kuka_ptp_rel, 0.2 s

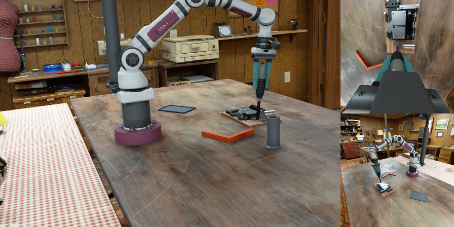R joints 7 45 70 -27 86 -116, 467 -68 148, -12 -1 -99, 99 -10 -12, 32. Camera -315 -1402 450, 29 92 -25, 95 -32 -7

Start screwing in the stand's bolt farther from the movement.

PTP_REL {A1 -0.01, A2 0.17, A3 -0.59, A4 -0.20, A5 0.53, A6 -0.21}
GRIP(0.3)
